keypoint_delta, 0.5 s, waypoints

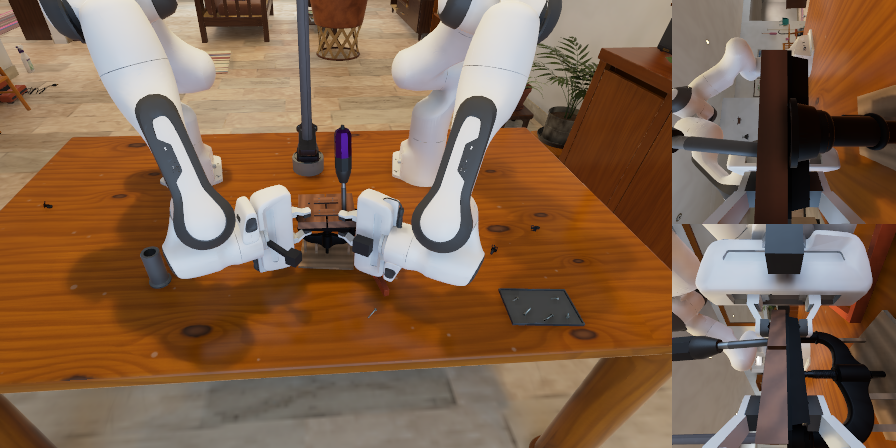R -61 537 670, 89 0 46, 0 100 0, 34. L 24 537 661, -88 0 47, 0 100 0, 34. Camera 669, 1 63 78, 100 -1 0

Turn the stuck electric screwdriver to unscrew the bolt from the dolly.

R500500500499534500500466500 L500500500501468499501535499
